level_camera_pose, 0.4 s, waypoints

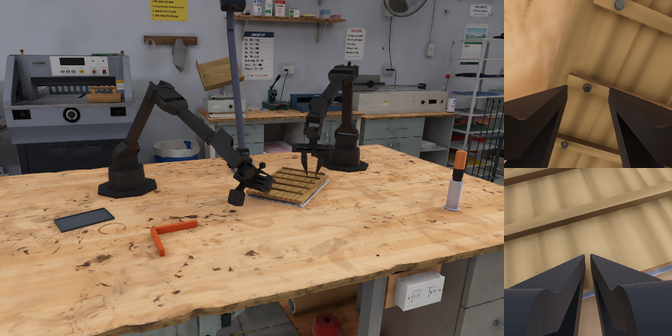R 55 434 1165, 50 67 55, 74 0 -68, 4. L 222 405 1276, 0 100 0, -98 0 19, 27. Camera 1230, 0 29 96, 100 -1 0
R514608541550567555574500432004 L556601569500600500402500519027

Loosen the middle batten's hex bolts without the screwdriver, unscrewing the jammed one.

R513608541549567556575501433004 L556603569500600500403500526024
